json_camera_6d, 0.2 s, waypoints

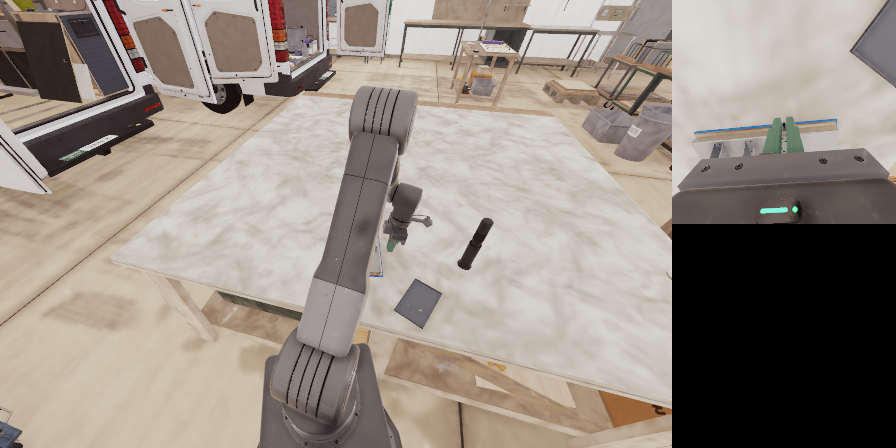R 195 83 916, -10 72 69, -6 68 -73, 6. Base. Camera 736, 0 -73 -68
{"arm": {"position": [0.195, 0.083, 0.916], "rotation": [0.993, 0.114, 0.021, -0.063, 0.683, -0.728], "gripper": 0.006}, "base": [0.000, 0.000, 0.000]}

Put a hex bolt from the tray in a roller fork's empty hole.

{"arm": {"position": [0.231, 0.116, 0.860], "rotation": [0.976, 0.205, -0.073, -0.195, 0.670, -0.716], "gripper": 0.007}, "base": [0.000, 0.000, 0.000]}
